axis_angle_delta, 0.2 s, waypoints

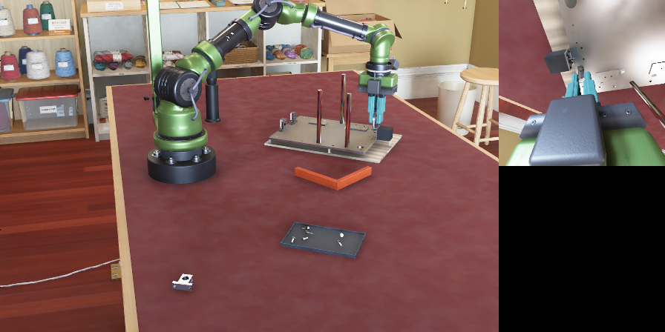R 543 77 71, 0 -1 -100, -77 63 0, 11. Camera -162 -1522 617, 20 91 -37, 98 -22 -1

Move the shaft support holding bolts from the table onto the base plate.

position: 0.0 0.0 -0.6; gripper: 0.6
